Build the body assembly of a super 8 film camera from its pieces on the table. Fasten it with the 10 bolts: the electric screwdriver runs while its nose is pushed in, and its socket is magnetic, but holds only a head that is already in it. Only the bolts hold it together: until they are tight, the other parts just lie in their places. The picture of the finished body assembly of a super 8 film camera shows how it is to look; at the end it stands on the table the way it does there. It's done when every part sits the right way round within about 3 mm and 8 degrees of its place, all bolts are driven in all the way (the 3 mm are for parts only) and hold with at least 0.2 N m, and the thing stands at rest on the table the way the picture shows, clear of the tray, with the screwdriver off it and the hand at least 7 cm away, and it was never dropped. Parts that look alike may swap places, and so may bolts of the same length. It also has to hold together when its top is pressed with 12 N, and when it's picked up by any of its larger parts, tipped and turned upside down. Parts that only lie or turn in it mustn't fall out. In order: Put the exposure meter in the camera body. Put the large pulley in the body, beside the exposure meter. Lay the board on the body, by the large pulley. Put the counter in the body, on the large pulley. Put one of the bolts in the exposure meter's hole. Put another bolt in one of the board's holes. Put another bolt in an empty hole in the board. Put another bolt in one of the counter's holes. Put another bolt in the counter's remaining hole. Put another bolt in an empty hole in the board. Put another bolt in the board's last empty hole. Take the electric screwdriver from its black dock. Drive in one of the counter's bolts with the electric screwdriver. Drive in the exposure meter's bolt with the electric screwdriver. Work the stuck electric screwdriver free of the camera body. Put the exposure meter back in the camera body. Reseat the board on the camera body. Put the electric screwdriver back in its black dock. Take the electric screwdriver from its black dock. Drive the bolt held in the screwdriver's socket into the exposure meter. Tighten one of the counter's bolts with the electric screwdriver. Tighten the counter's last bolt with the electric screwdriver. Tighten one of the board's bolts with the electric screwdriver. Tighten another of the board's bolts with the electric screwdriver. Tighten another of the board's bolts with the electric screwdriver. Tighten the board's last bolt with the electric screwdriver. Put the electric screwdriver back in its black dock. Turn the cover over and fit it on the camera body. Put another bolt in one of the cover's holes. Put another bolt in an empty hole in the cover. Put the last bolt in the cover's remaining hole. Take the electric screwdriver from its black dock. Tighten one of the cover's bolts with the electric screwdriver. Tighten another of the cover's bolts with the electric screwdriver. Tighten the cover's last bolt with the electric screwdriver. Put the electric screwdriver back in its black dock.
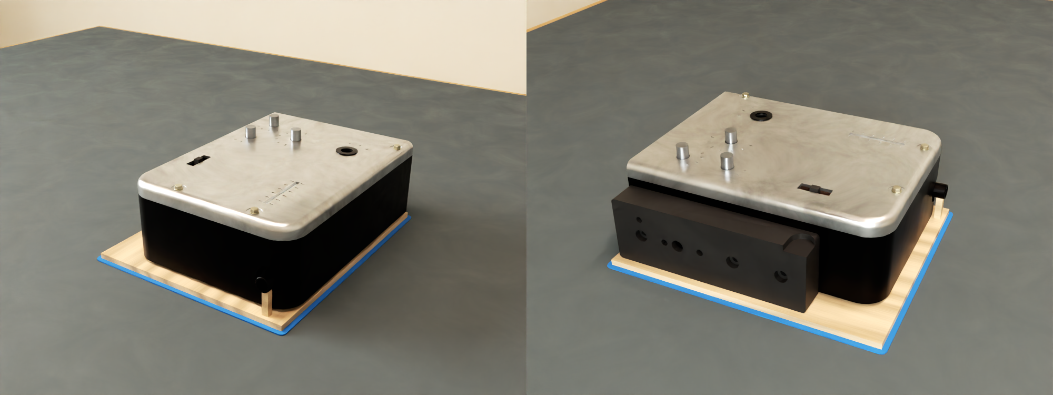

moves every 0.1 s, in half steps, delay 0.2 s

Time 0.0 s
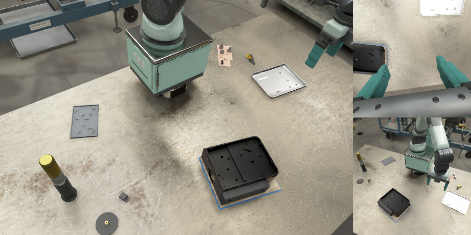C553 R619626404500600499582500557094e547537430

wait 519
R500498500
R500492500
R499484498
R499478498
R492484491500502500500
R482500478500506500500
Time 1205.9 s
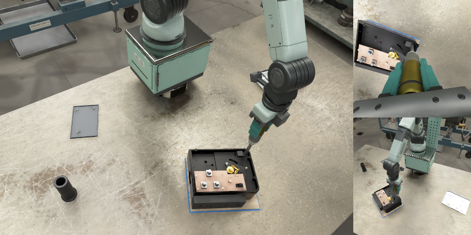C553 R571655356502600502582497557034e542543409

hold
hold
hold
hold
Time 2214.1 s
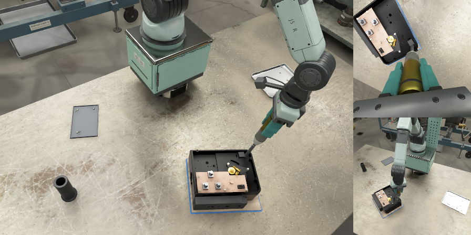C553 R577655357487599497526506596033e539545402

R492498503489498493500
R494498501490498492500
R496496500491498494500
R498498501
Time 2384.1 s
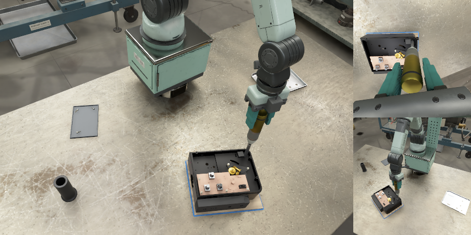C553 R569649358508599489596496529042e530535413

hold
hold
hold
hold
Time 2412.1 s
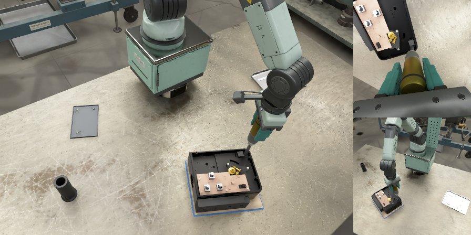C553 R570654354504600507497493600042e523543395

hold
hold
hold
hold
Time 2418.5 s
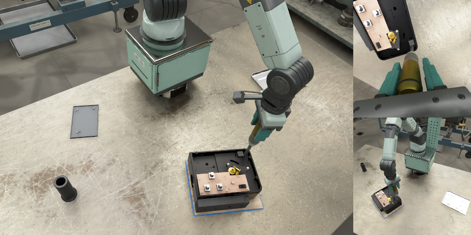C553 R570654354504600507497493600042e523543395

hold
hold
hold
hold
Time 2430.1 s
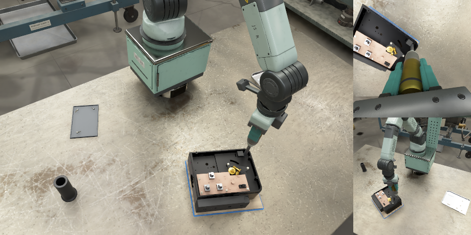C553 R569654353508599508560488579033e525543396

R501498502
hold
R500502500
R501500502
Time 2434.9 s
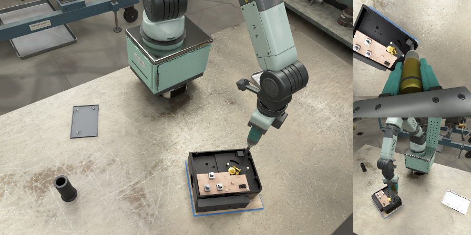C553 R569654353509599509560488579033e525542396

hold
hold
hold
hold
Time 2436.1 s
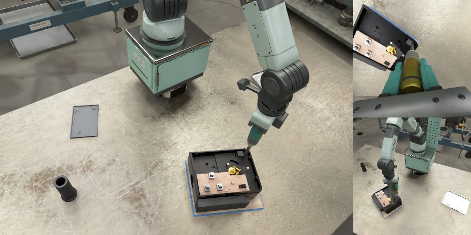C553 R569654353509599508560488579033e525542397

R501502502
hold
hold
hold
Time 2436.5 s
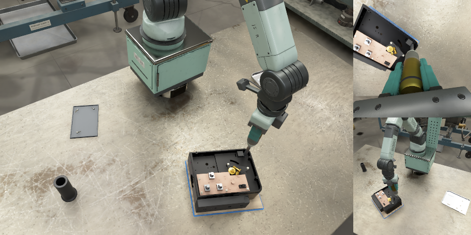C553 R569653353509599509560488579033e525542396

hold
hold
hold
hold
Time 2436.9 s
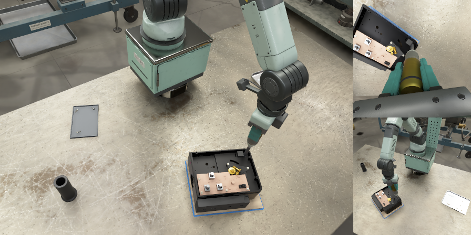C553 R569653353509599509560488579033e525542396

hold
hold
hold
hold
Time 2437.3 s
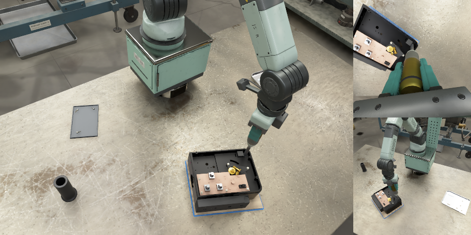C553 R569653353509599509560488579033e525542396

hold
hold
hold
hold
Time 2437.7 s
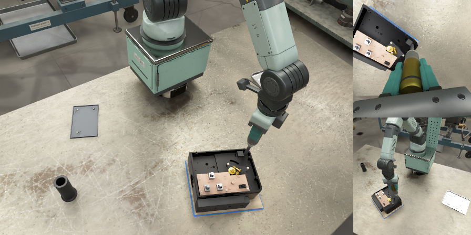C553 R569653353509599509560487579032e525542396

hold
hold
hold
hold
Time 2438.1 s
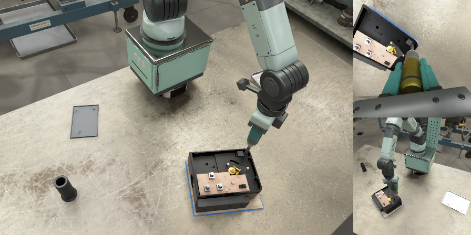C553 R569653353509599509560487579033e525542396

hold
hold
hold
R499500503
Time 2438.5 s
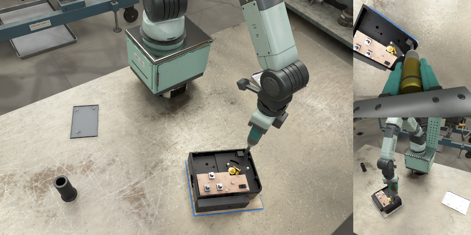C553 R569653353509599508560488579033e525542397

R499498503
hold
hold
R501498502
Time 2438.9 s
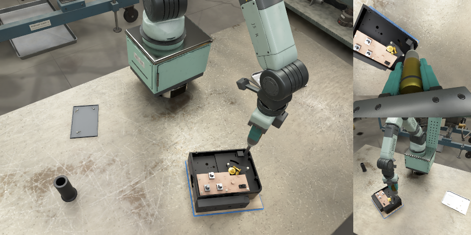C553 R569653353509599508560488579033e524542397

hold
hold
hold
hold
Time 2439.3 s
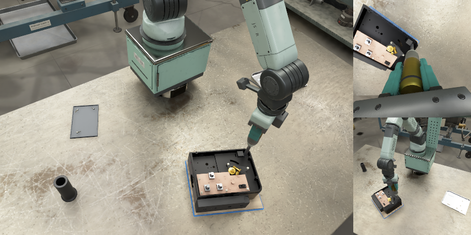C553 R569653353509599508560488579033e525542397

hold
hold
R498502501
R500500500
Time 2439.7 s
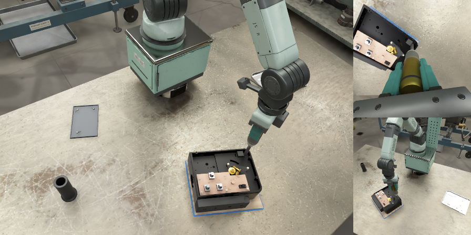C553 R569653353509599508560488579033e525542397

hold
hold
hold
R498500501
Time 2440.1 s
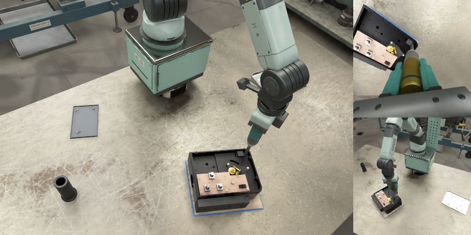C553 R569653353509599508560488579033e525542397

hold
hold
hold
hold
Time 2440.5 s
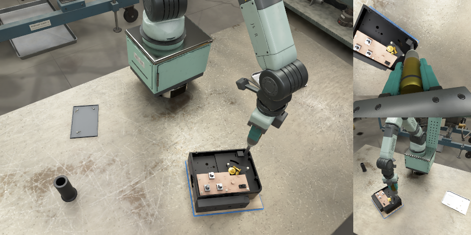C553 R569653353510599509560487579033e524542397

hold
hold
hold
R500502500
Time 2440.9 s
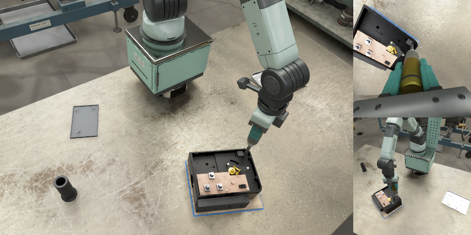C553 R569653353509599508560488579033e525542397

hold
hold
hold
hold
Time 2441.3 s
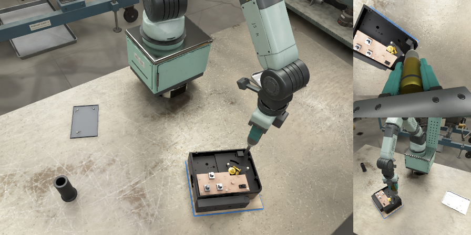C553 R569653353509599509560488579033e524542397

hold
hold
hold
hold
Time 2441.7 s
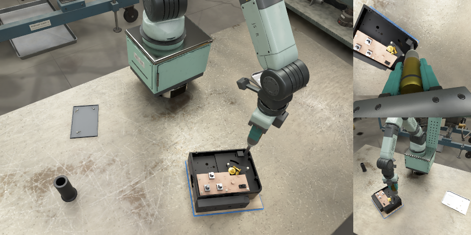C553 R569653353509599509560487579033e524542397

hold
R498502501
hold
hold
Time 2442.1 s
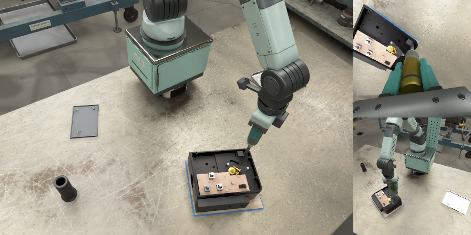C553 R569653353509599509560488579033e525542397

hold
hold
hold
hold
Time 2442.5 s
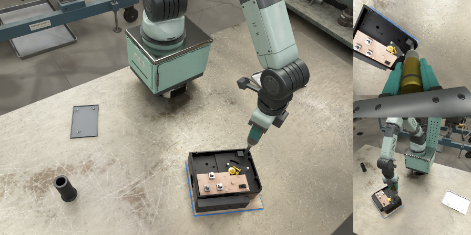C553 R569652353509599508560488579033e525542397

hold
hold
hold
R501500502
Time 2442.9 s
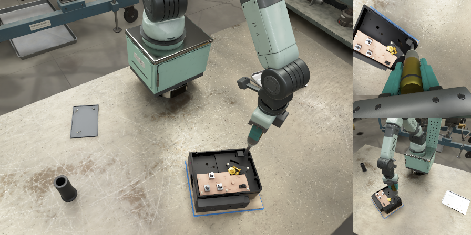C553 R569652353509599508560488579033e525542397

R500498500
hold
hold
R498498501
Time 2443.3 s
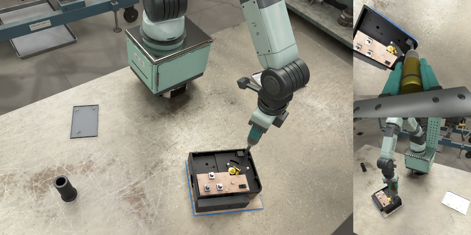C553 R569652353509599508560488579033e525542397

hold
hold
R500498500
hold
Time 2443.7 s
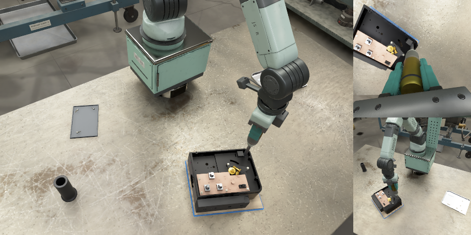C553 R569652353509599508560488579033e524542397

hold
hold
hold
hold
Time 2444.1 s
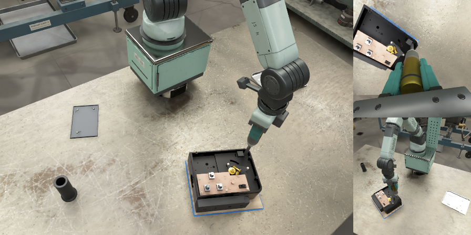C553 R569652353509599509560488579033e524542397

hold
R496500498507500496500
R496500498507500496500
R498500497507500496500
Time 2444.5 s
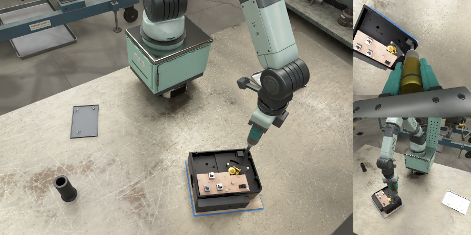C553 R569652353509599509560487579033e524542397

R499500498
hold
hold
hold
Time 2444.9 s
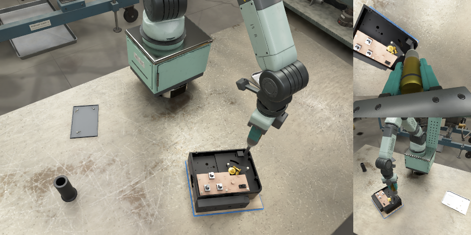C553 R568652352511599510560486579033e524542396

hold
hold
hold
R498500501
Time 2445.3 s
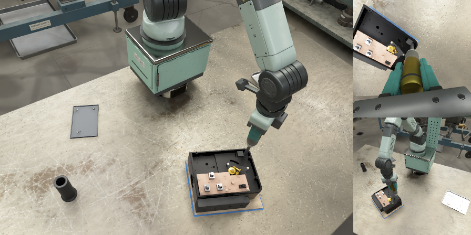C553 R568652352511599510560485579033e523542396

hold
hold
R497500499
R499500498506500499500
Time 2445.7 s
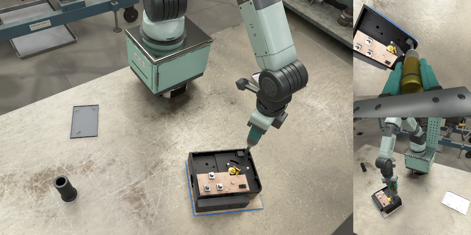C553 R568652352511599510560486579033e523542396

R500502500
hold
R499500503
R498500501506498499500
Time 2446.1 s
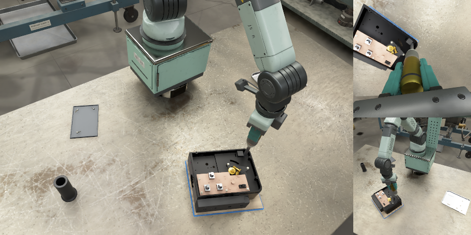C553 R568652352511599510560485579033e523542396

R496500498508500497500
R495502496510500496500
R494502494510498494500
R495502496509500492500
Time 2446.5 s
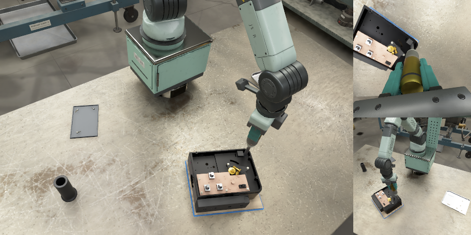C553 R568652352510599511559485579033e523542396

hold
R499500498
R499500498507498496500
hold
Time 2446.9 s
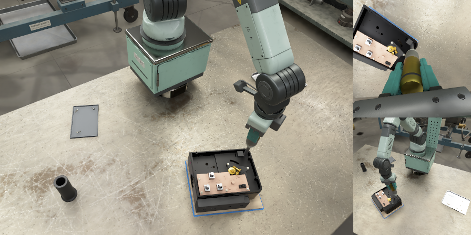C553 R567652351512598512560483578032e522543395

hold
hold
hold
hold
